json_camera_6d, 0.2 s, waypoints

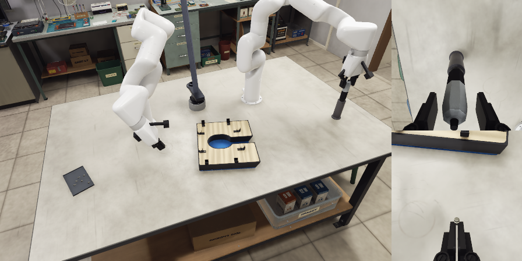R -164 66 1215, 50 62 60, 14 63 -76, 2. L 755 -240 1324, 5 76 64, -94 26 -23, 50. Camera 923, -6 -77 -64
{"right": {"position": [-0.164, 0.066, 1.215], "rotation": [0.857, -0.463, -0.228, 0.138, 0.631, -0.764], "gripper": 0.002}, "left": {"position": [0.755, -0.240, 1.324], "rotation": [0.338, 0.592, -0.732, -0.940, 0.256, -0.227], "gripper": 0.050}}

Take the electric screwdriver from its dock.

{"right": {"position": [-0.164, 0.066, 1.215], "rotation": [0.857, -0.463, -0.228, 0.138, 0.631, -0.764], "gripper": 0.000}, "left": {"position": [0.756, -0.227, 1.336], "rotation": [0.337, 0.585, -0.737, -0.940, 0.254, -0.228], "gripper": 0.046}}
